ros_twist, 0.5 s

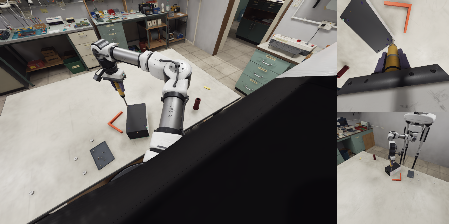R 817 -74 255, 0 0 -100, 71 70 0, 30. Base. Head -32 52. Camera 233 -40 705, 51 -33 -79, -53 -85 0

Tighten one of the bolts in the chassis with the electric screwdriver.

twist: {linear: {x: 0.000, y: 0.000, z: -0.004}, angular: {x: 0.00, y: 0.00, z: 0.00}}
gripper: {position: 0.000}
cmd_vel: {linear: {x: 0.000, y: 0.000}, angular: {z: 0.000}}
head: {pan: 0.00, tilt: 0.00}
